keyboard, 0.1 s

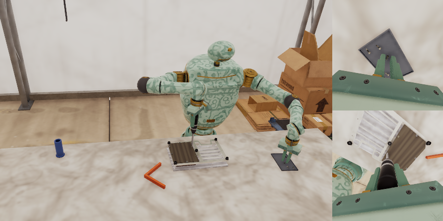R 192 806 1307, 0 100 0, -56 0 -83, 34. L 718 981 1231, 0 100 0, -76 0 65, 14. Base. Camera 1013, 2 49 87, 100 -4 0

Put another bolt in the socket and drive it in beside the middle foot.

R> f1 x34
